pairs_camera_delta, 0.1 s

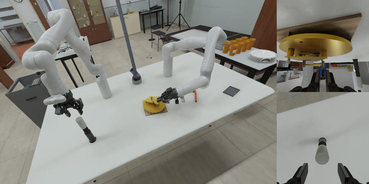R -349 113 694, 13 77 63, -98 17 0, 60. L 160 55 954, -80 37 47, -14 64 -76, 10. Camera 749, -14 -77 -63

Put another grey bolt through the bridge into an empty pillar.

L: position x=+1 y=+3 z=+1 rotation rx=+0.1 ry=+0.0 rz=+0.0 grip=-10
